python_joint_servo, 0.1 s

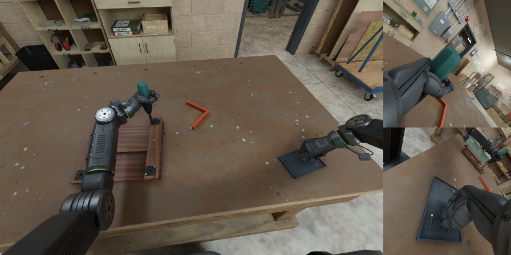R joints 73 71 -111 58 147 -68 -119, 416 -492 7, 0 0 -100, 12 99 0, 4, tips 15 27 91, 15 51 92, 5 37 62, -8 34 56, -18 33 50. L joints 36 1 2 61 87 -55 3, 664 47 185, 0 -100 -1, -100 0 -8, 0, tips 12 -37 97, 18 -23 95, 6 -33 64, -8 -32 64, -19 -31 62. Torso joints 691. Base. Camera 128 -12 598, 65 -8 -75, -12 -99 0
right.servo_j([1.269, 1.232, -1.941, 1.008, 2.560, -1.192, -2.084])
right.gripper.move(0.004)
right.move_thumb(0.015, 0.027, 0.091)
right.move_index(0.015, 0.051, 0.092)
right.move_middle(0.005, 0.037, 0.062)
right.move_ring(-0.008, 0.034, 0.056)
right.move_little(-0.018, 0.033, 0.050)
left.servo_j([0.630, 0.014, 0.028, 1.067, 1.520, -0.957, 0.058])
left.gripper.move(0.000)
left.move_thumb(0.012, -0.037, 0.097)
left.move_index(0.018, -0.023, 0.095)
left.move_middle(0.006, -0.033, 0.064)
left.move_ring(-0.008, -0.032, 0.064)
left.move_little(-0.019, -0.031, 0.062)
torso.move(0.691)
base.move(0.000, 0.000, 0.000)

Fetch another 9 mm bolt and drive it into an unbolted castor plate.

right.servo_j([1.245, 1.214, -1.937, 0.985, 2.570, -1.191, -2.105])
left.servo_j([0.631, 0.008, 0.040, 1.042, 1.539, -0.963, 0.033])
left.move_thumb(0.018, -0.054, 0.090)
left.move_index(0.022, -0.004, 0.076)
left.move_middle(0.006, -0.034, 0.059)
left.move_ring(-0.009, -0.034, 0.055)
left.move_little(-0.018, -0.033, 0.050)
